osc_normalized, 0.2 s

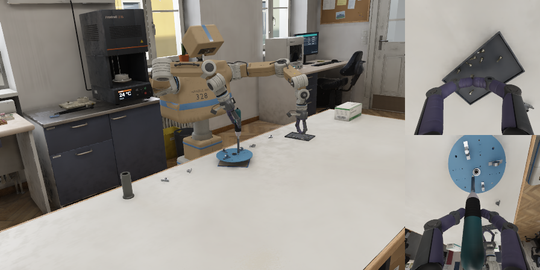R 446 -129 190, 15 39 -91, -94 34 0, 24, tips 0 -20 145, 0 21 146. L 477 354 23, 1 -1 -100, -88 48 -2, 0, tips 0 7 129, 0 -7 130. Base. Camera 1533 -1213 643, -74 59 -31, 64 77 -7

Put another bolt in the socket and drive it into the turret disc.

[-0.001, 0.009, 0.082, 0.000, 0.000, 0.000, 0.86, 0.000, 0.000, 0.000, 0.000, 0.000, 0.000, -0.009, -0.050, 0.061, -0.060, -0.041, 0.056, 1.00, 0.000, 0.000, 0.000, 0.000, 0.000, 0.000, 0.000, 0.000, 0.000]
